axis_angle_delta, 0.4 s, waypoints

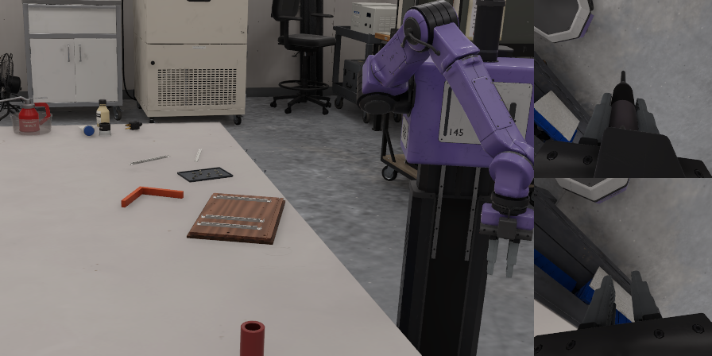R 475 -13 97, 0 0 -100, 23 97 0, 24. L 376 439 286, -1 0 -100, 36 93 0, 32. Base. Camera 1818 -397 667, -95 -6 -29, -7 100 4

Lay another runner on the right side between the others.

right position: -0.1 -1.6 0.0; rotation: 0.12 -0.01 -0.99 2.0
left position: 1.4 -1.3 0.1; rotation: -0.05 -0.09 -0.99 1.9; gripper: 2.2
base: -1.3 -0.1 10.4
